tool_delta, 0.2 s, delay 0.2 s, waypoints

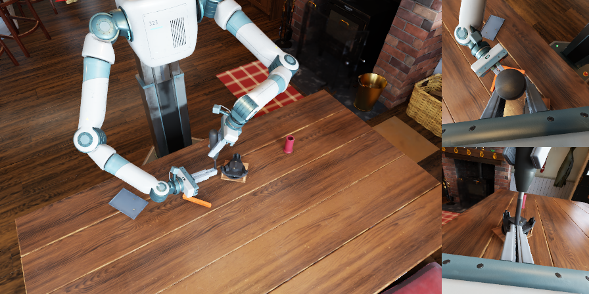R -51 1123 844, 80 24 55, 56 1 -83, 2. L -52 985 850, -49 87 0, 0 0 100, 37. Base. Camera 1220, -1 75 66, 100 2 0

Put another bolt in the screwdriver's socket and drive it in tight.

R500499500500500500498 L501500503500500500463 B500500500
